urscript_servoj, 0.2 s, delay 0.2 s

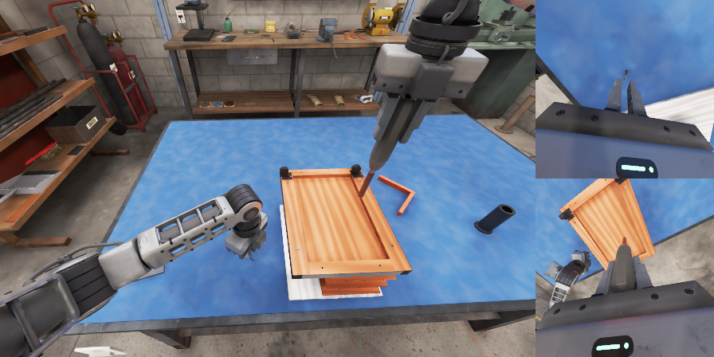R joints 106 48 -84 103 -76 104 -110, 423 -206 1171, 0 0 -100, -21 -98 0, 29. L joints 38 16 -63 90 40 -94 -63, 393 49 815, 0 0 -100, 85 -53 0, 12. Torso joints 490. Base. Head 0 45. Camera 122 0 1366, 71 0 -71, 0 -100 0
servoj([1.8472, 0.8351, -1.4720, 1.7959, -1.3195, 1.8196, -1.9262]) # right
rq_move(188) # right
servoj([0.6549, 0.2867, -1.1045, 1.5691, 0.7027, -1.6448, -1.0943]) # left
rq_move(228) # left
set_torso([0.490])
set_base([0.000, 0.000, 0.0000])
set_head([-0.0012, 0.7847])

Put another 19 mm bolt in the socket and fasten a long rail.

servoj([1.8493, 0.8345, -1.4711, 1.7966, -1.3191, 1.8212, -1.9247]) # right
rq_move(255) # right
servoj([0.6436, 0.2815, -1.1208, 1.5265, 0.6949, -1.5922, -1.1381]) # left
set_base([0.000, 0.000, 0.0001])
set_head([-0.0028, 0.7847])
